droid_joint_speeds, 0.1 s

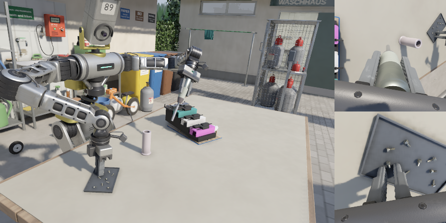R joints 91 64 -116 108 -99 69 -22, 389 -320 16, -3 -5 -100, 92 -38 -1, 13. L joints 90 43 -71 88 -72 84 21, 500 125 265, 5 -50 -86, -45 -78 43, 34. Torso joints 355. Base. Camera 963 -850 526, -46 83 -32, 86 51 7

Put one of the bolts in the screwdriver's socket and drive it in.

[-0.03, -0.02, -0.01, -0.03, -0.01, -0.03, 0.00, 0.88, 0.00, -0.01, 0.00, -0.02, 0.00, 0.00, -0.01, 0.78, 0.000, 0.000, 0.000, 0.00]
